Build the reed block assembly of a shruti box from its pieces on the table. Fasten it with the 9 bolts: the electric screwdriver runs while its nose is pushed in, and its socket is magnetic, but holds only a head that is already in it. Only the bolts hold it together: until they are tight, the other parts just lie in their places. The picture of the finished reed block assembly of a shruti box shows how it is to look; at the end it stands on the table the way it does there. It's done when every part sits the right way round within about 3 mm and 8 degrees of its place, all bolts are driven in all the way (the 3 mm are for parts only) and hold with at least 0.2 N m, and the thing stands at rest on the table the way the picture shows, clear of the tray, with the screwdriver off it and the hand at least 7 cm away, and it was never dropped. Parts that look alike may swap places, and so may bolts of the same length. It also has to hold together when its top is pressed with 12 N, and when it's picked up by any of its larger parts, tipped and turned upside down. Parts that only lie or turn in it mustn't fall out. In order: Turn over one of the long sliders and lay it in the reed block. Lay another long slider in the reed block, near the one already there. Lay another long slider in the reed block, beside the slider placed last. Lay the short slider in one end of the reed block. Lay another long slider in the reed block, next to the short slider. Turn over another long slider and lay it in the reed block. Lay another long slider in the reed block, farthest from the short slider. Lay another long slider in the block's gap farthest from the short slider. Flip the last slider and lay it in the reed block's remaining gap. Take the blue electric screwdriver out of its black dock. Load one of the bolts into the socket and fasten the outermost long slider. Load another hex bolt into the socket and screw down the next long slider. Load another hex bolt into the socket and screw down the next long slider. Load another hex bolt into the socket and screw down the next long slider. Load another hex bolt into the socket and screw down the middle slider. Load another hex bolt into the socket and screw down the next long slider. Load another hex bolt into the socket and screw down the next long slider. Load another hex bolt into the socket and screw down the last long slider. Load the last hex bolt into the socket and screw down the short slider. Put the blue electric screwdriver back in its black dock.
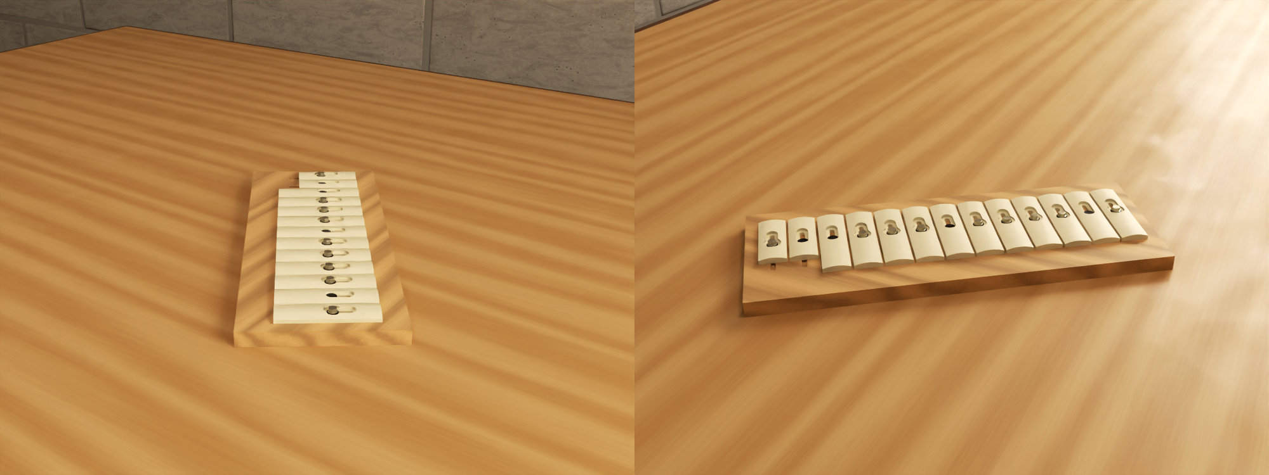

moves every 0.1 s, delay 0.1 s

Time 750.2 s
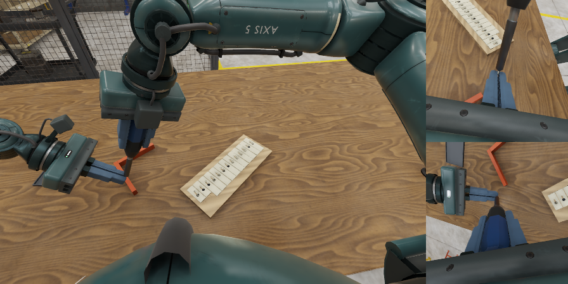C546 R465563310458591498583539541029e562520321 L452591310580560502501501400002e371550244

hold
L501498500
L500500500
L500501500
L500501500
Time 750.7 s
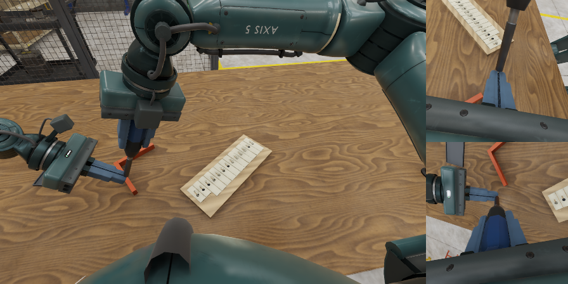C546 R465563310458591498583539541029e562520321 L452591310580560502501501400001e371550244

hold
hold
hold
hold
hold
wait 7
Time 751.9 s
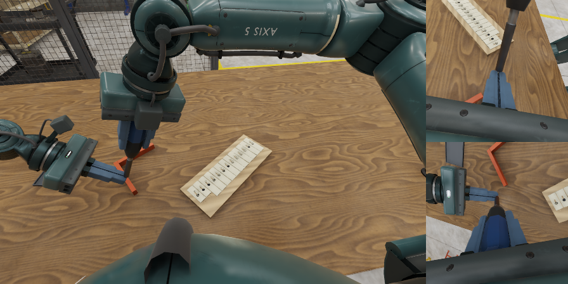C546 R465563310458591498583539541029e562520321 L452591310580559502501501400001e371550244

hold
hold
hold
hold
hold
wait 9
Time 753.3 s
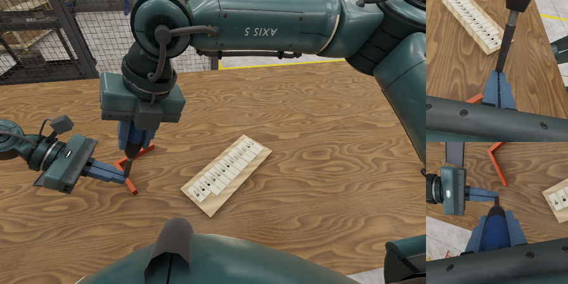C546 R465563310458591498583539541029e562520321 L452591310581559502501501400001e371550244

hold
hold
hold
hold
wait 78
L500501500500500500514
